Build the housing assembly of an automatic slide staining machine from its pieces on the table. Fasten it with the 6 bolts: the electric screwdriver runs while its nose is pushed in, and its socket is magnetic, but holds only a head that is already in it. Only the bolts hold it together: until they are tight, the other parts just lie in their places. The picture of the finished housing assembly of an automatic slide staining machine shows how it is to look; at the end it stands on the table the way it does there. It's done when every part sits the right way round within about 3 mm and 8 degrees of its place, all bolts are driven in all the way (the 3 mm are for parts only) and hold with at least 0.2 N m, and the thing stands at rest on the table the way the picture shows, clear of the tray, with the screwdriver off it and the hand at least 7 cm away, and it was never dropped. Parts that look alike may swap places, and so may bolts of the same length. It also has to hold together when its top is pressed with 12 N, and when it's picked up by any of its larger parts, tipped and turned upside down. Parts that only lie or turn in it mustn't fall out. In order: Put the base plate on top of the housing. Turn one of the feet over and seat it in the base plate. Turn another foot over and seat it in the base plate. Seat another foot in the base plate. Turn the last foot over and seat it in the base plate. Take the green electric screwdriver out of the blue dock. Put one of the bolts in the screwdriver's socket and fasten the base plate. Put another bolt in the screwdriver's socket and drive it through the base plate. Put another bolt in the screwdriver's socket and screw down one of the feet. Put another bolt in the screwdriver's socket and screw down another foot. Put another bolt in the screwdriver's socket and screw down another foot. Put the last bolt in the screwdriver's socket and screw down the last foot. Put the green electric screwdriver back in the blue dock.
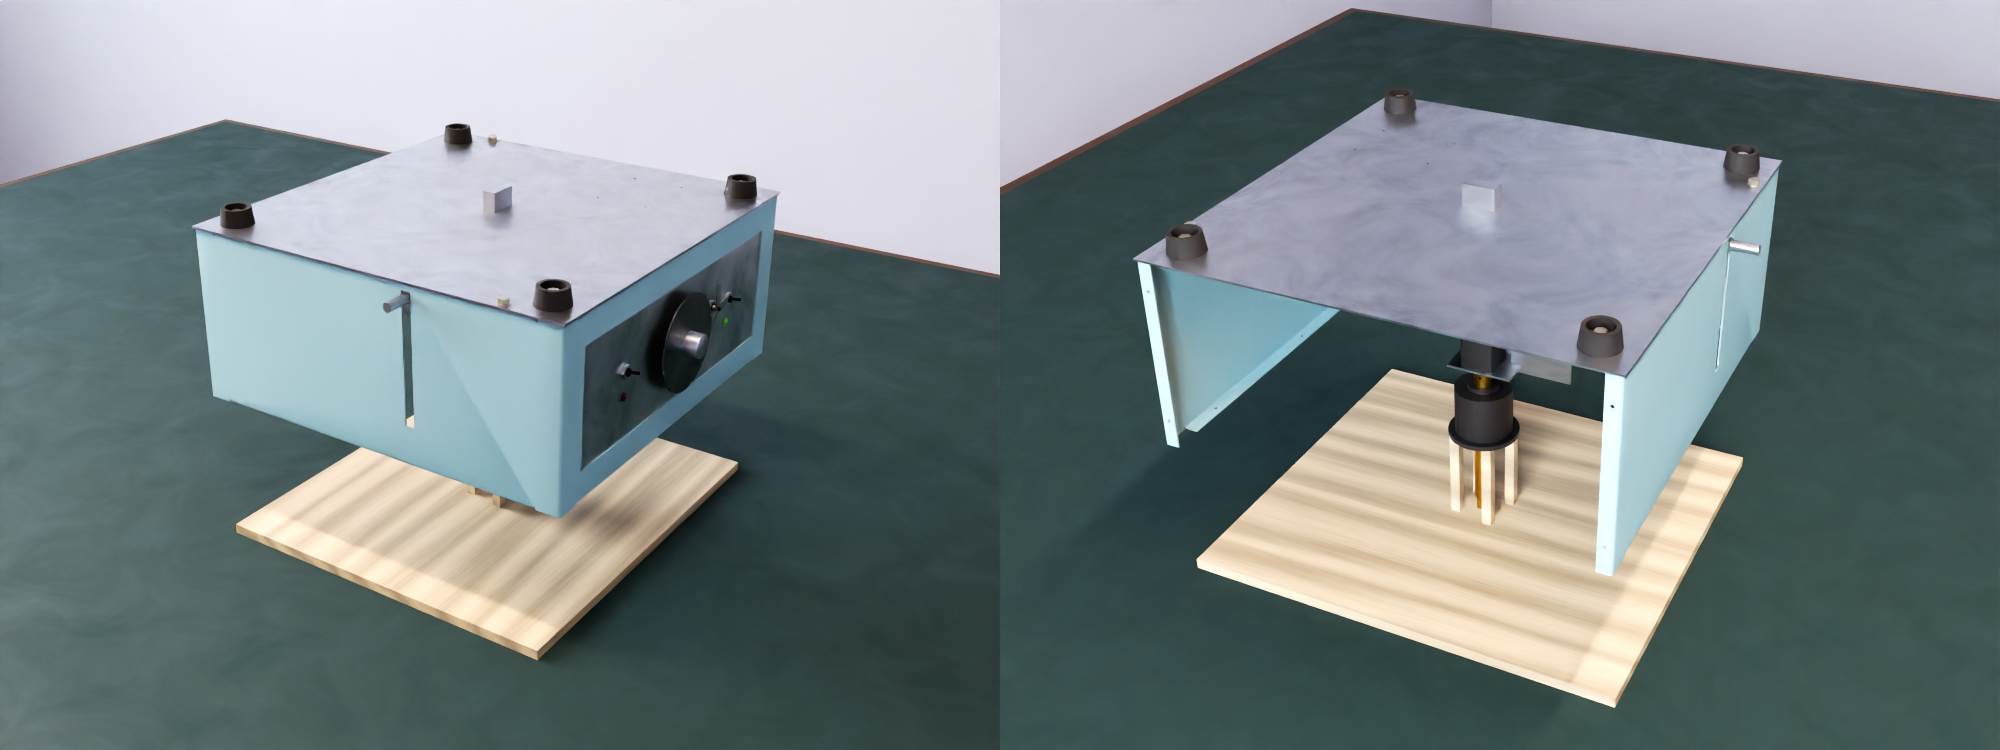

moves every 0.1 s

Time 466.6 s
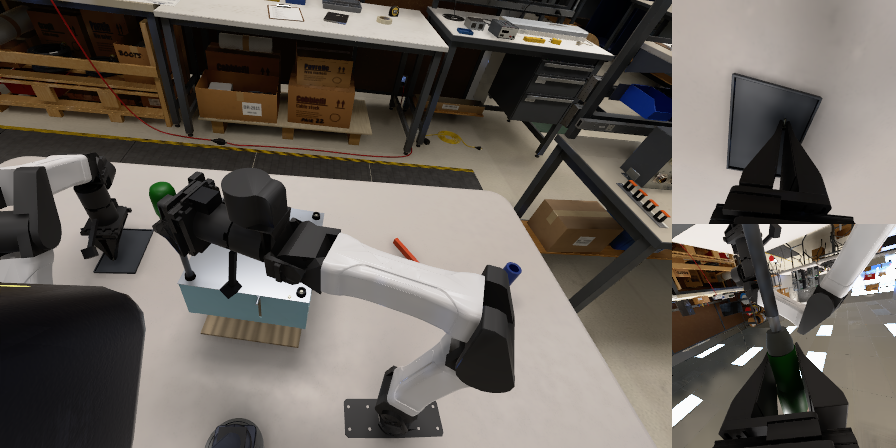C545 R441596344408506538462506408029 L378681383496600498400495495006

L500500500500501500497
L500499500500502500500
L500499500500506500505
L500498500499510500500
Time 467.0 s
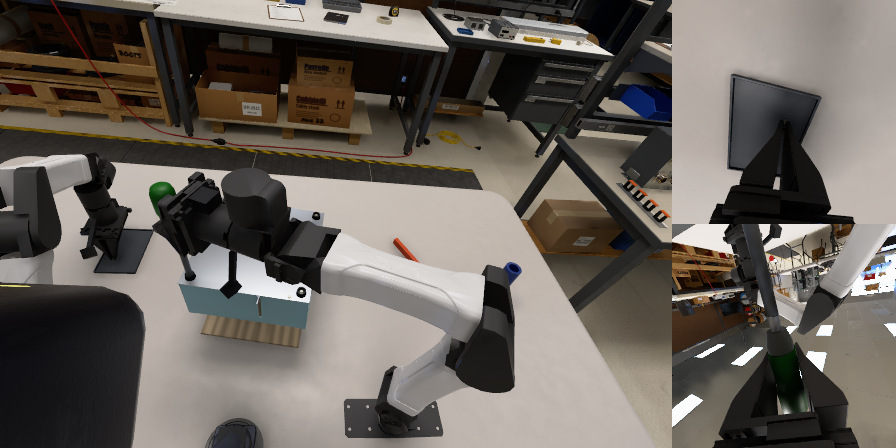C545 R441596344408506538462506408029 L378681383496600498400496498006

L501498500499515500500
L501498500499518500500
L501499500499520499500
L500500500499520499500
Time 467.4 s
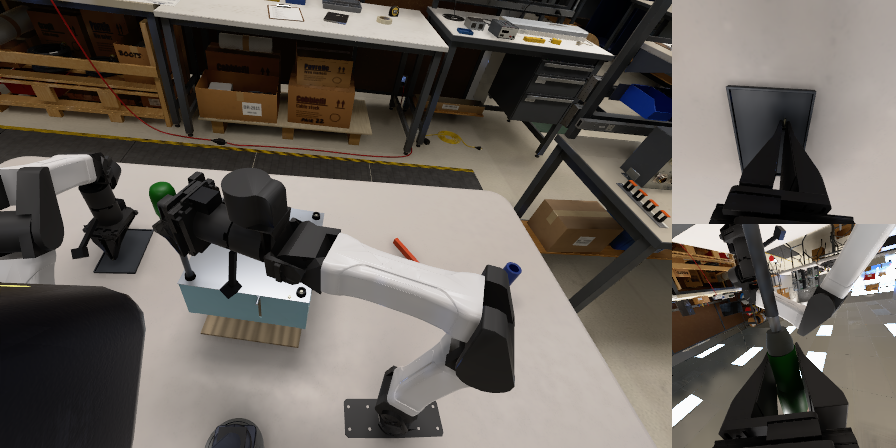C545 R441596344408506538462506408029 L378681383496600497402496520006

L500500501499520500500
L500500501500521500500
L501499501500521500500
L500499501499521500500
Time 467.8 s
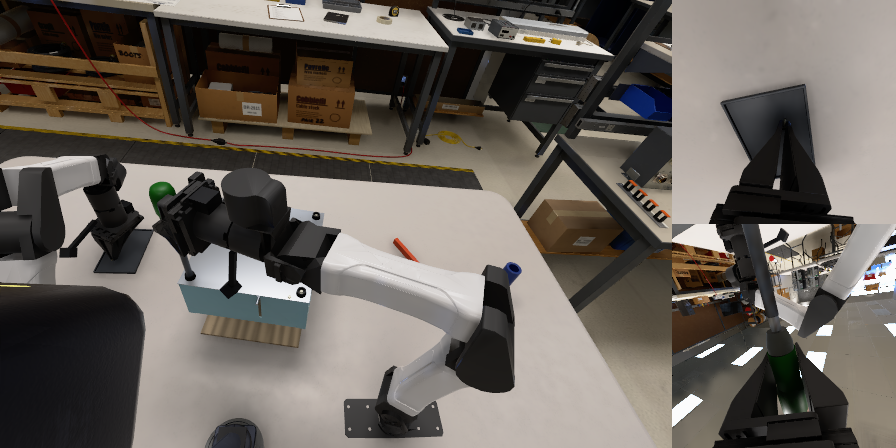C545 R441596344408506538462506408029 L378681384495600498411497545006

L501499501499521500500
L501500500499521499500
L501500500499521499500
L501499500499521500500
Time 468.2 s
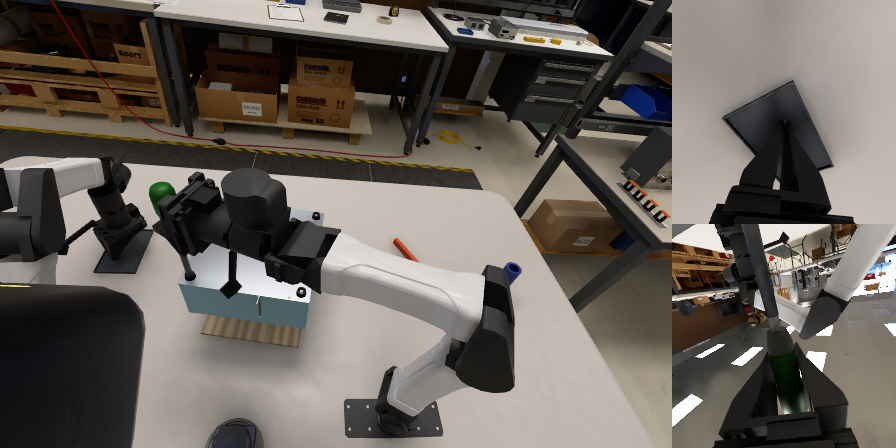C545 R441596344408506538462506408029 L379681384496600497426499567006

L501499501500521500500
L501499501500520500500
L500500501499519500500
L500500501499517500500
